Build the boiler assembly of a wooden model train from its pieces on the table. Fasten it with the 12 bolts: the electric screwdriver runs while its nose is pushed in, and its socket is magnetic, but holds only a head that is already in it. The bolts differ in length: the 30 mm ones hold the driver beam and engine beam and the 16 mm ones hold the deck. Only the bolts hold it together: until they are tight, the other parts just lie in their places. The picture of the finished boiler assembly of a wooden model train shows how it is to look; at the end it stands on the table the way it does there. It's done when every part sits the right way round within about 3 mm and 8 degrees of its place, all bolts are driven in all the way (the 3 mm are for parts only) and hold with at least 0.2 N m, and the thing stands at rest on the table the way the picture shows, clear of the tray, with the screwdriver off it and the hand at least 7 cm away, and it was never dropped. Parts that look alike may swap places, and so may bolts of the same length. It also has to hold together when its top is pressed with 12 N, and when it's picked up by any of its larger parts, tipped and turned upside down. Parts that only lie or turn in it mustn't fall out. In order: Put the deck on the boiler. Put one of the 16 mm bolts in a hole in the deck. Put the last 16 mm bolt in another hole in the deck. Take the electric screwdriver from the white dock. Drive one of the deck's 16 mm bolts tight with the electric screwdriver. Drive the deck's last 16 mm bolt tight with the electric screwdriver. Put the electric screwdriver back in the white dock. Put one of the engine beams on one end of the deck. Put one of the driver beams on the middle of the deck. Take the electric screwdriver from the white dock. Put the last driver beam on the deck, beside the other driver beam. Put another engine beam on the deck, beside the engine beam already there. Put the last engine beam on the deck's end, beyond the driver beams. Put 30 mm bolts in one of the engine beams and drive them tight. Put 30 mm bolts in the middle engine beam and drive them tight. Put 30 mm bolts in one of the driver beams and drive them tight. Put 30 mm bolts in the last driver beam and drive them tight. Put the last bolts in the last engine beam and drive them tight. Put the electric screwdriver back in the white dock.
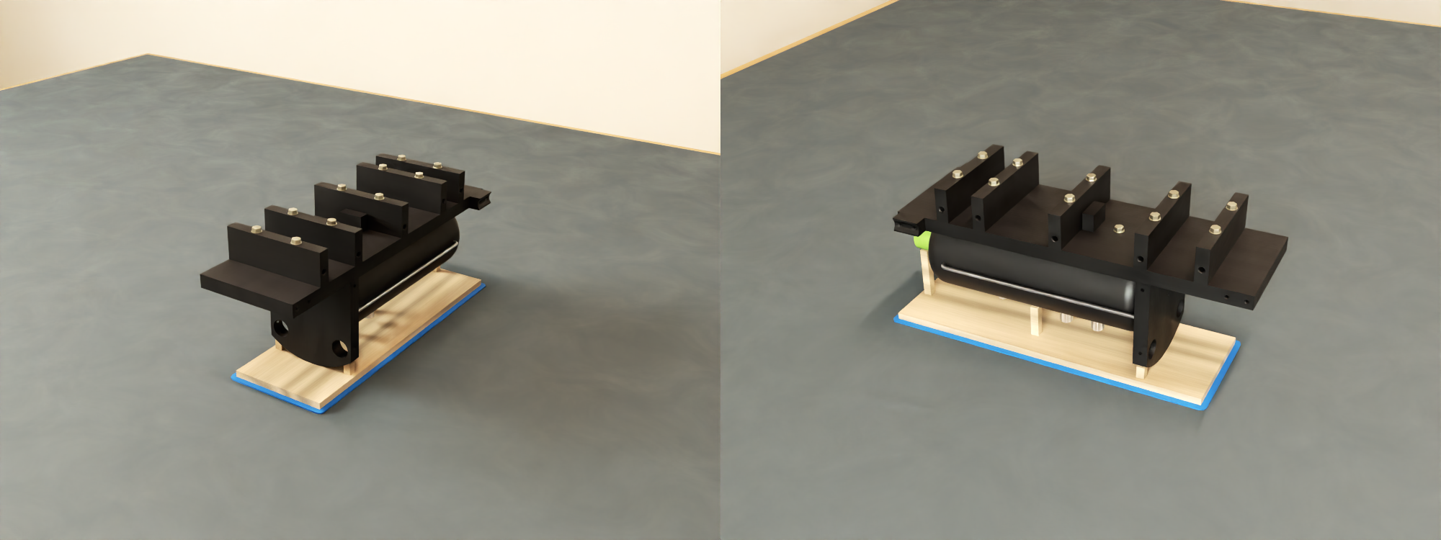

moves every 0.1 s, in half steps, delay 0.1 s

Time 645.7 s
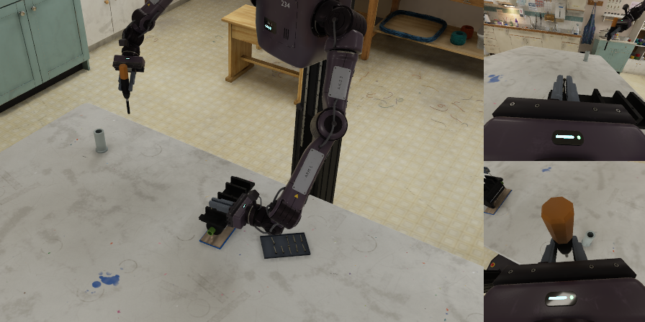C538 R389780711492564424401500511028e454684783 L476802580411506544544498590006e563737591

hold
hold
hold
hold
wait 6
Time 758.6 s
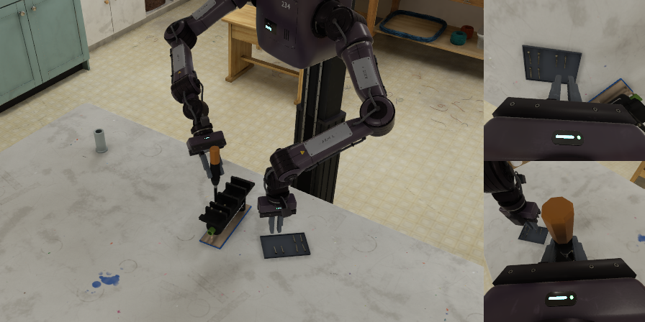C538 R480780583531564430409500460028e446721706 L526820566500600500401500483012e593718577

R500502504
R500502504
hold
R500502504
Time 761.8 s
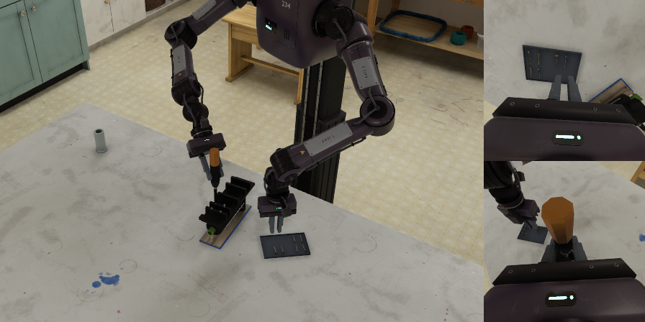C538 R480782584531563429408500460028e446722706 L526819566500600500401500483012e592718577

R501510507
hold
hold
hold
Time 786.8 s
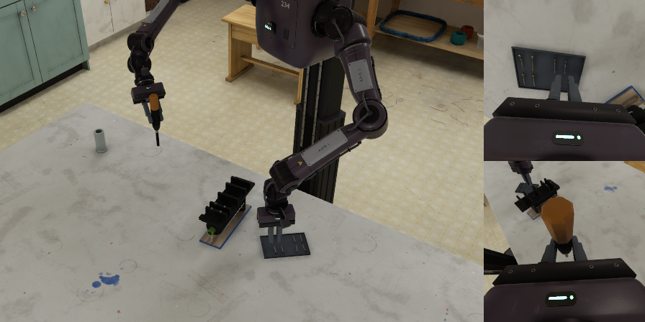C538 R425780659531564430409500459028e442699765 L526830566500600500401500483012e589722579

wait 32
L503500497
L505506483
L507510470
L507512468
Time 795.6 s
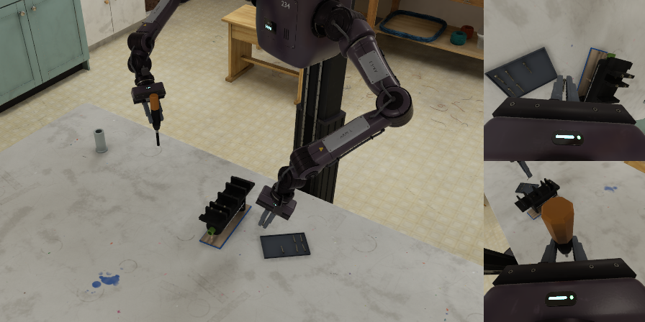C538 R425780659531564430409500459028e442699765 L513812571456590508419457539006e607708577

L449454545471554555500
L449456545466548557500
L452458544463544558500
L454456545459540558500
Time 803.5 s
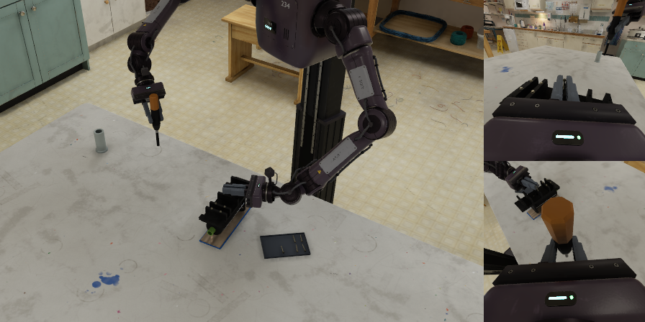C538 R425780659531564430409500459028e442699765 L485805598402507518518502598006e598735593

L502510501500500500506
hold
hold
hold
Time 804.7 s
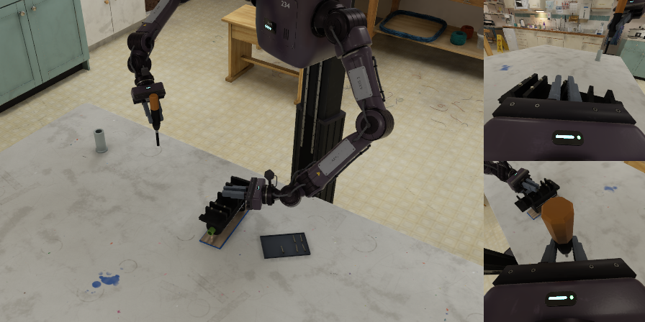C538 R425780659531564430409500459028e442699765 L484806598402507518518502598012e597736594

hold
hold
hold
hold
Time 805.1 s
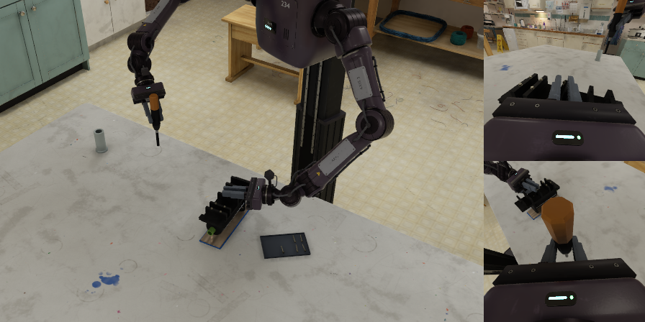C538 R425780659531564430409500459028e442699765 L484806598402507518518502598012e597736594

hold
hold
hold
hold
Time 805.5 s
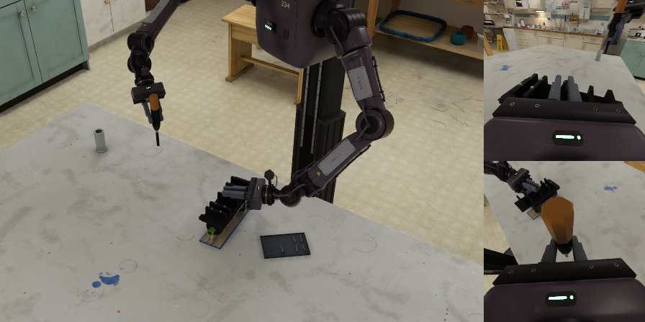C538 R425780659531564430409500459028e442699765 L485806598402507518518502598012e597736594

hold
hold
hold
hold
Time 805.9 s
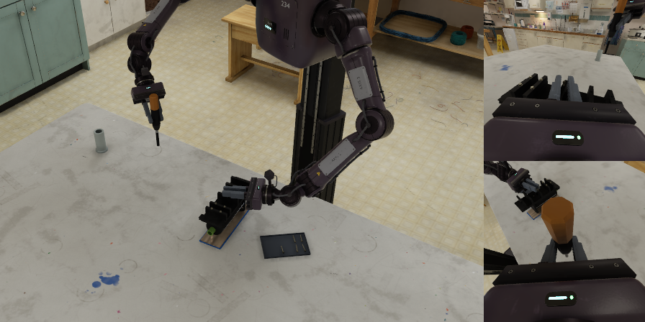C538 R425780659531564430409500459028e442699765 L485806598402507518518502598012e597736594

hold
hold
hold
hold
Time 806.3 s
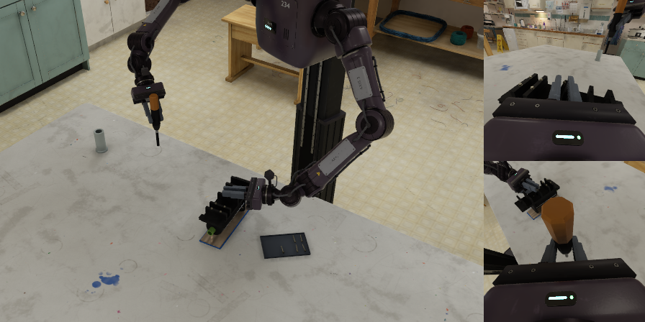C538 R425780659531564430409500459028e442699765 L484806598402507518518502598012e597736594

hold
L504498500
L513488499
L526476496
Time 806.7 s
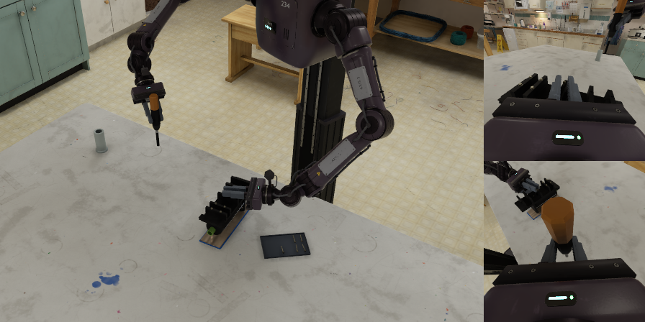C538 R425780659531564430409500459028e442699765 L485806598402507518518501598012e598735594

L536466492504500495500
L541462487513500486500
L539484482526496472500
L536512477537492462500
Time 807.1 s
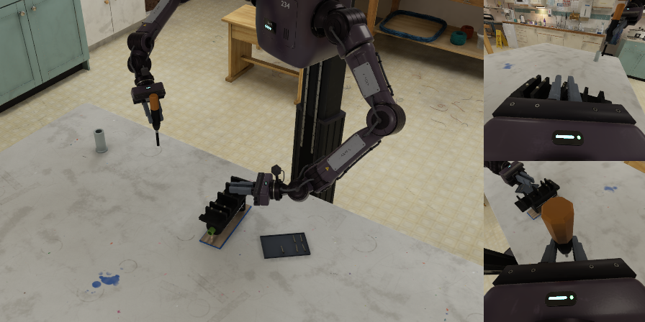C538 R425780659531564430409500459028e442699765 L492799596403514518517493598012e607725588

L535524474542486455500
L534526471541484452500
L536526472541480452500
L539528471540474450500
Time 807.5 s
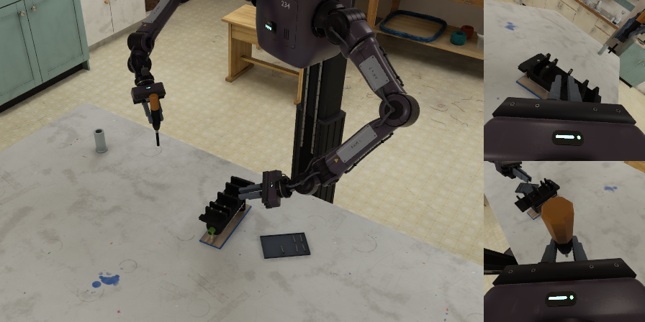C538 R425780659531564430409500459028e442699765 L500805590411542516498460592012e611715583

L543530471539468447500
L546528470539464447500
L547528468537458446500
L548528466533454445500
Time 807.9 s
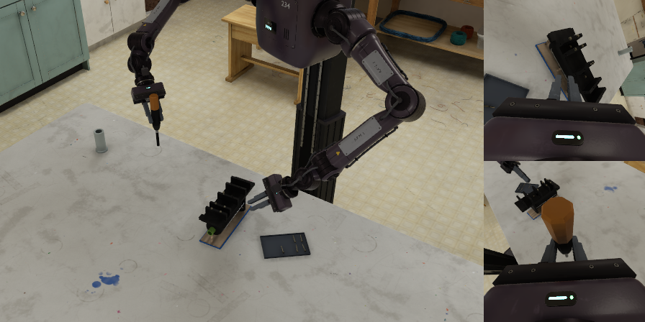C538 R425780659531564430409500459028e442699765 L509812583429570512457444571012e612709581

L548528466528452447500
L546528470523450449500
L545524472517450453500
L544520474513450455500
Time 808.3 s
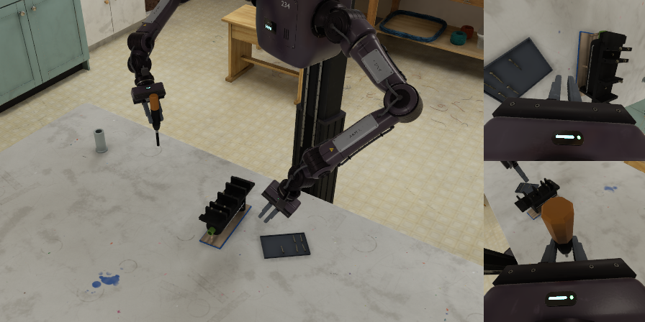C538 R425780659531564430409500459028e442699765 L519818575458591507416459536012e608710579

L542520475508450458500
L541522477505450459500e454528495
L538526478502452461500
L533532480499458467500
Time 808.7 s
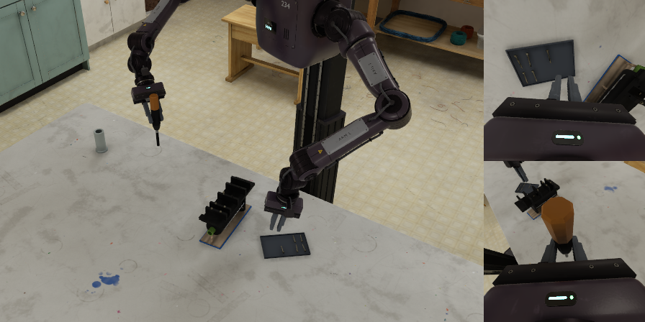C538 R425780659531564430409500459028e442699765 L528823569487599502401487498012e600716578

L521536487498474479500
L508532497
L504520502499498497500
hold
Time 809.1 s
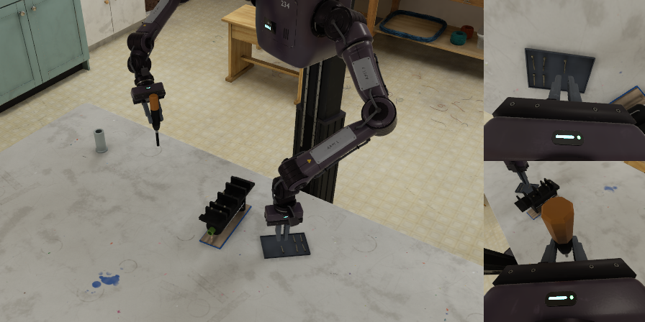C538 R425780659531564430409500459028e442699765 L532830567500600500402500482012e594721580

hold
hold
hold
hold
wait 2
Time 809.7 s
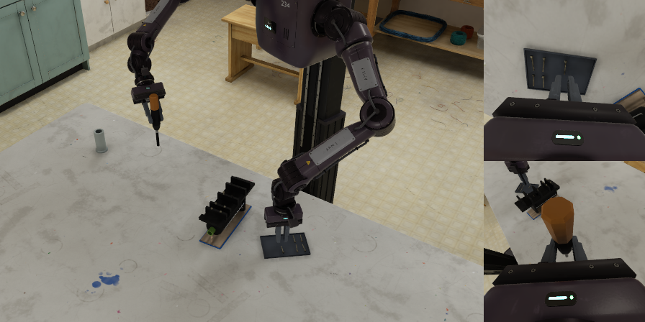C538 R425780659531564430409500459028e442699765 L532831567500600500402500482012e594721580

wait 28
L502500495
L504506480
L507510470
L507514470
L506514476
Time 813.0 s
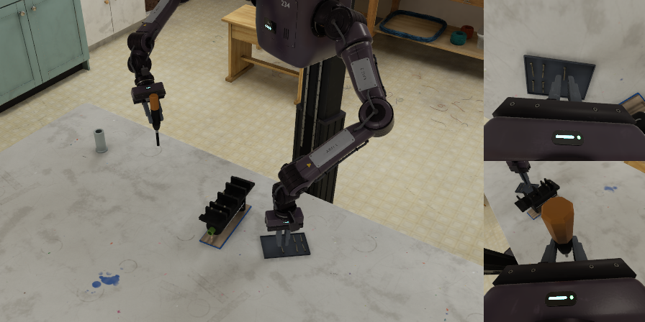C538 R425780659531564430409500459028e442699765 L533832562500600500402500482012e592721579

L504512486
L504512495
L503512499
L502510501
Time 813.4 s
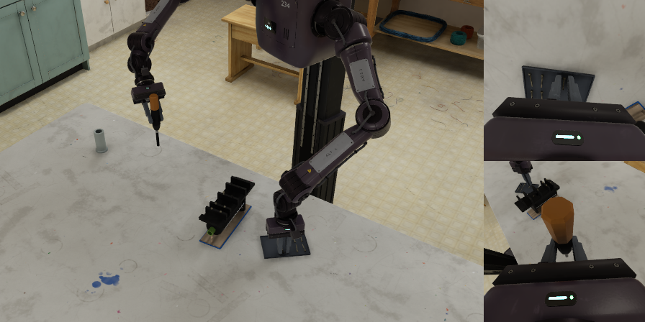C538 R425780659531564430409500459028e442699765 L533836559500600500402500482012e591723580

hold
L502500501
L504498502499500502495
hold
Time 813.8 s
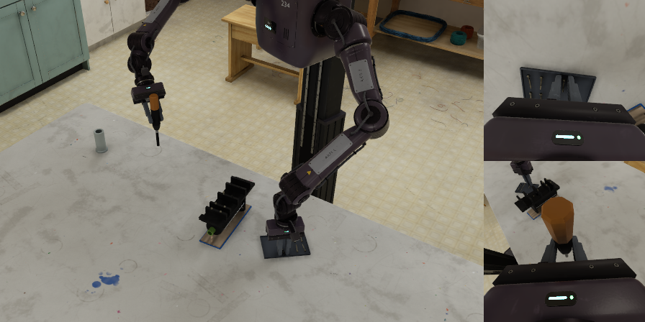C538 R425780659531564430409500459028e442699765 L533837559500600500402500482012e591723580

L502498501500500500500
hold
hold
L502500501500500500497
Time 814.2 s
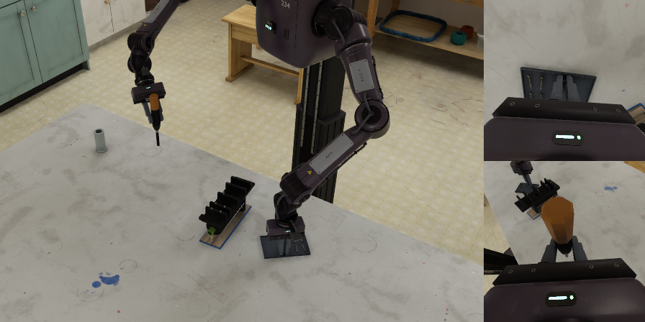C538 R425780659531564430409500459028e442699765 L533837559500600500402500482006e591723580

hold
hold
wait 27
L502498501
L502482501
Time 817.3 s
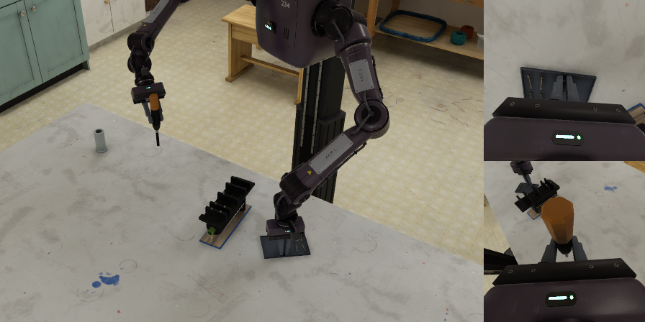C538 R425780659531564430409500459028e442699765 L533837559500600500402500482006e591723580

L498462504501504503500
L485456513502520516500
L472460525502538529500
L464464532500548539500
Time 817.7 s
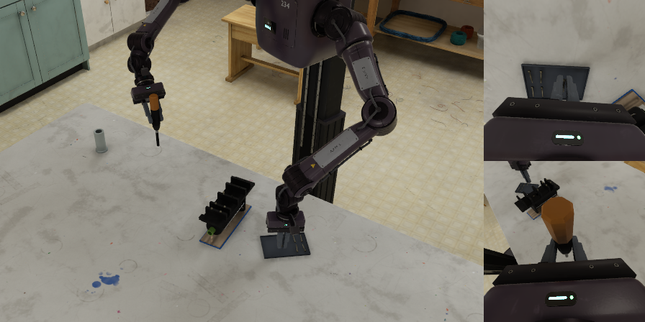C538 R425780659531564430409500459028e442699765 L530828562489599502401489497006e598717578

L459466534497550542500
L458466536491552544500
L455466537488552547500
L454464539483552549500
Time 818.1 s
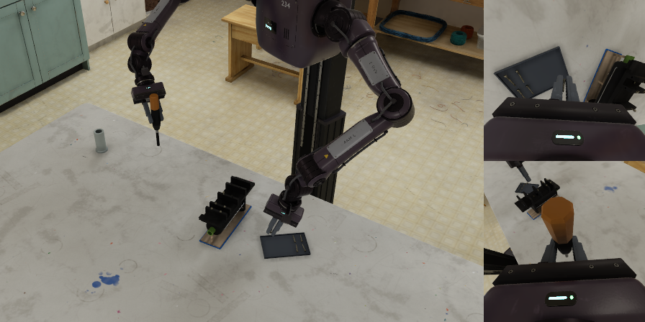C538 R425780659531564430409500459028e442699765 L520821569459591507416459536006e607711579

L452460540478554554500
L451456542472552558500
L452456544465548559500
L455456543461544559500
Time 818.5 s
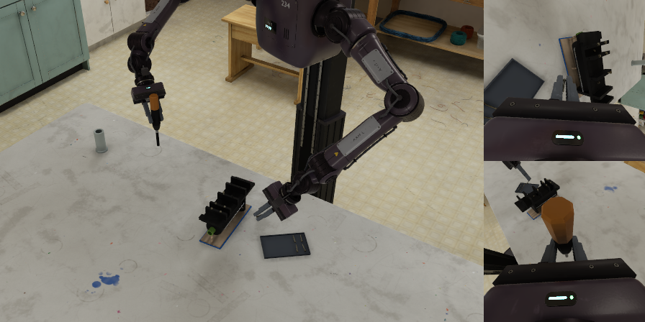C538 R425780659531564430409500459028e442699765 L509812579429569512459444572006e611709580

L453454543459538558500
L459458539458532556500
L462460536460526552500
L466460533458520551500
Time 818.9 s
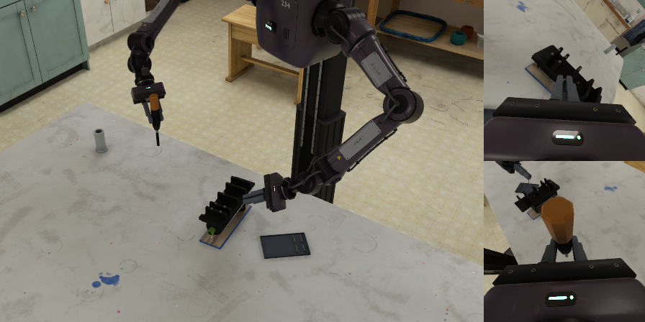C538 R425780659531564430409500459028e442699765 L500802587409539516501463593006e611715583

L468462534458516551500
L470474533460512546500
L473490527464506541500
L484510517478502525500
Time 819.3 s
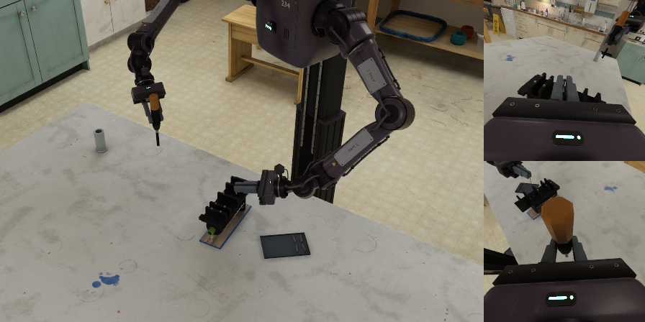C538 R425780659531564430409500459028e442699765 L493797594402510518517496598006e606726589

L496524509491502509500
L501518503
hold
L503500499
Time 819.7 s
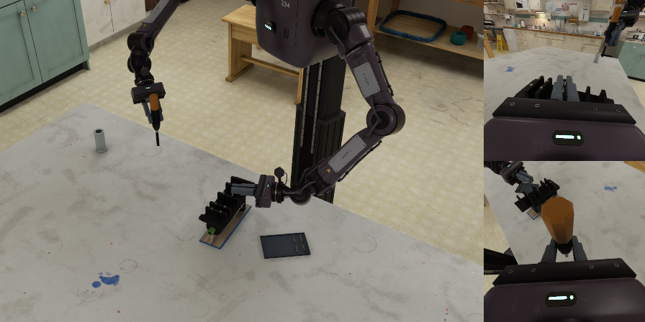C538 R425780659531564430409500459028e442699765 L492801595402507518518500598006e604730591

hold
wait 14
L502500501497500501500
L502502501
L502502501
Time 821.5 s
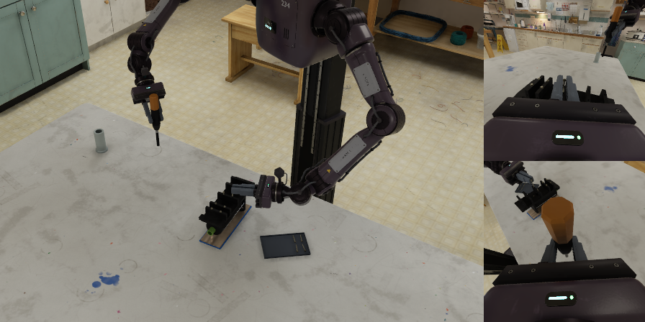C538 R425780659531564430409500459028e442699765 L492801595402507518518501598006e603730591

L502502501
L502502501
L502502501
L502502501
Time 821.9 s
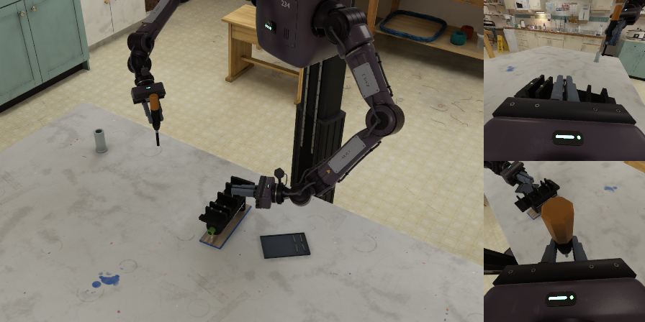C538 R425780659531564430409500459028e442699765 L492802594402507518518501598006e603731592

L502504501
hold
L502502501
hold
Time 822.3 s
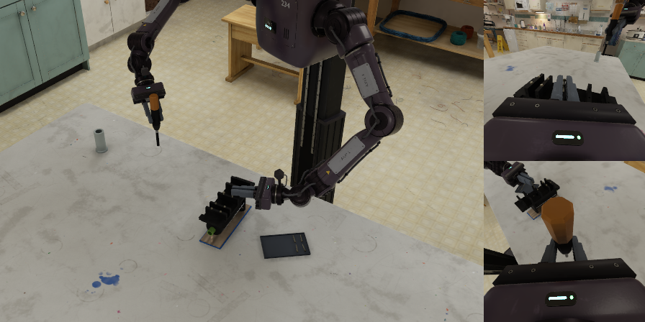C538 R425780659531564430409500459028e442699765 L492802595402507518518501598006e603731592

hold
hold
hold
hold
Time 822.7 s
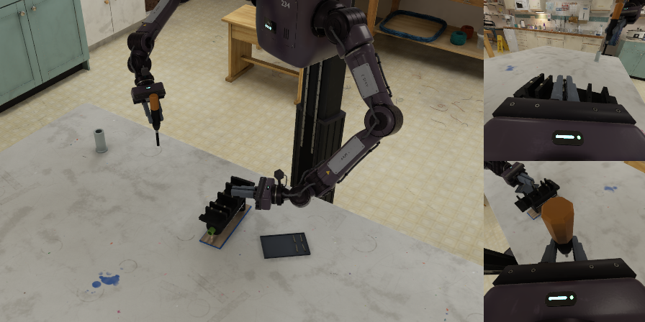C538 R425780659531564430409500459028e442699765 L492803595402507518518501598006e603731592

hold
L504500502
L504504502
L502508501
L502510501
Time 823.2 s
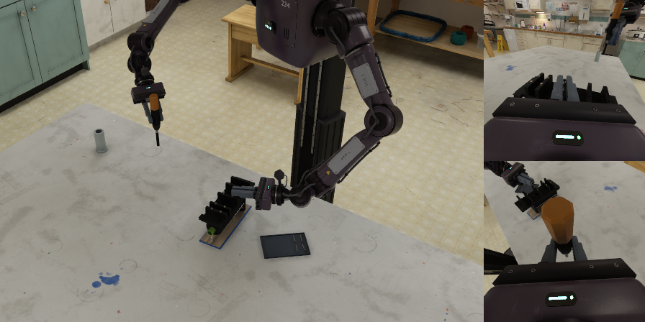C538 R425780659531564430409500459028e442699765 L492804595402507518518501598006e602732592

L502510501
L502510501
L502508501500500500506
hold
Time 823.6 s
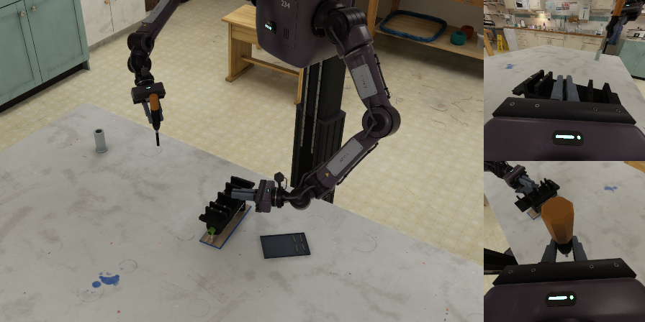C538 R425780659531564430409500459028e442699765 L492806595402507518518501598006e601734594

L502500501
hold
hold
hold
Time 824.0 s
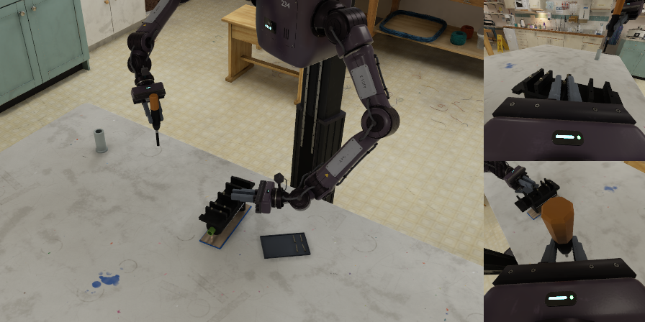C538 R425780659531564430409500459028e442699765 L492806595402507518518501598012e601734594

hold
hold
hold
hold
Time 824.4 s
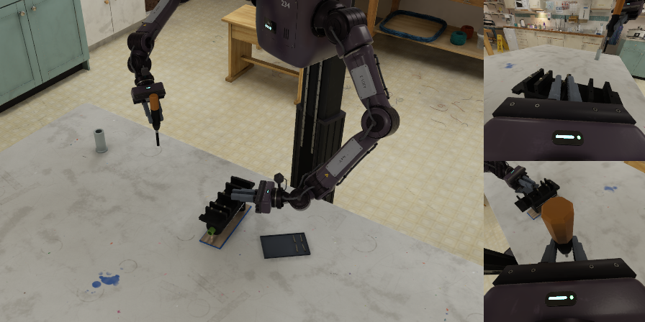C538 R425780659531564430409500459028e442699765 L492806595402507518518501598012e601734594

hold
hold
hold
hold
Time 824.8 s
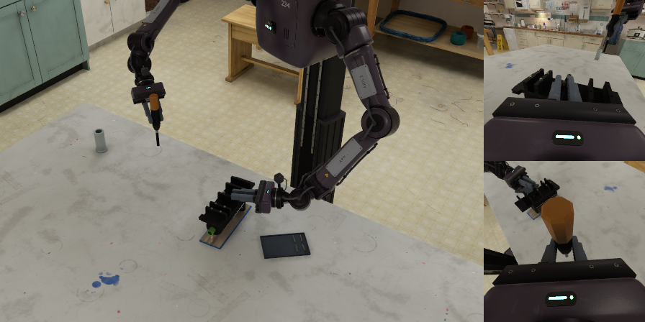C538 R425780659531564430409500459028e442699765 L492806595402507518518501598012e601734594

hold
hold
hold
hold
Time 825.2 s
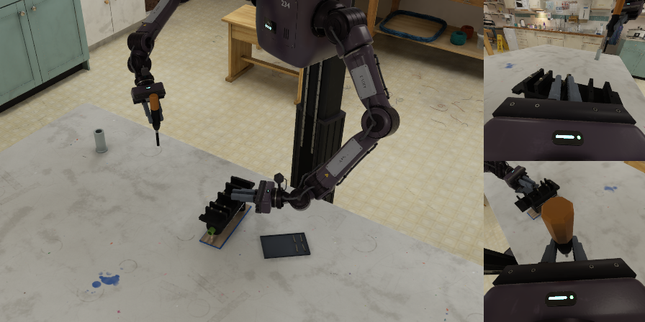C538 R425780659531564430409500459028e442699765 L492806595402507518518501598012e601734594

hold
hold
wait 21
R510496493 L509492500
R522492479 L521482496
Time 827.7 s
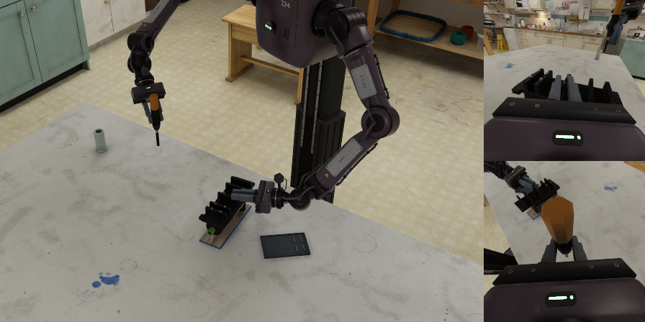C538 R425780659531564430409500459028e442699764 L492806595402507518518501598012e601733593

R541488461 L534470493502500495500
R557486444 L541462492509498489500
R567484433e489514471 L542472490521496477500
R571484429 L540500489534492463500
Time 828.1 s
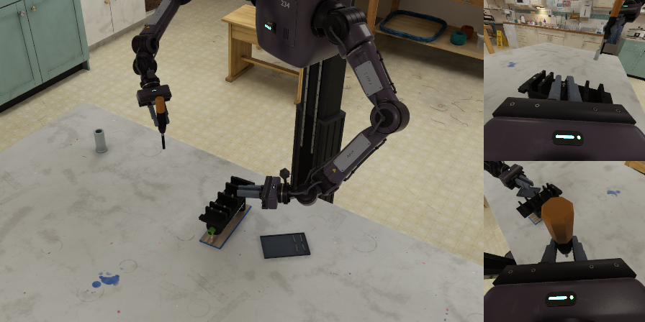C538 R435778649531564430409500459028e441702761 L499800593402513517517495598012e610722588

R571484429 L541518487543488453500
R571484429 L540522489543484451500
R571482429 L542522488541480451500
R573482429 L545524487540474448500
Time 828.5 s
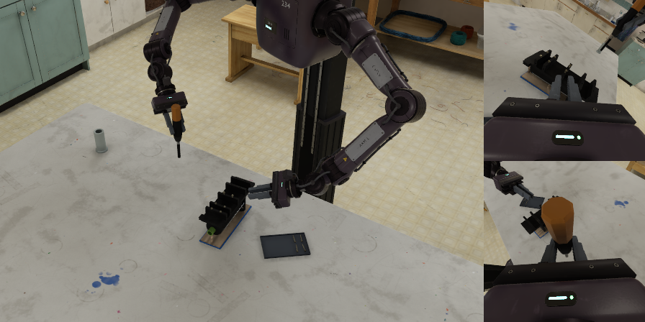C538 R450775632531564430409500459028e439708751 L507804590410541516499461592012e615710583

R573482429e491522437 L548526486539468445500
R573482429 L550524487540462443500
R572482431 L550524485537456442500
R572482431 L552524486531452444500
